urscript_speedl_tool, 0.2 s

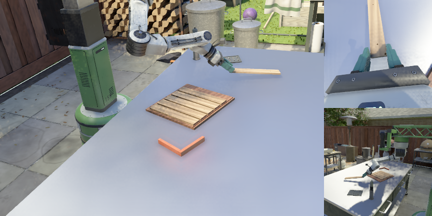R 275 719 1598, 74 68 0, 0 0 -100, 42. Base. Camera 1559, -5 50 87, 99 10 0

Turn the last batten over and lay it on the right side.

speedl(in_tool([0.091, -0.033, -0.200, -0.07, -0.80, 0.13]), a=5)
rq_move(158)
set_base([0.000, 0.000, 0.00])
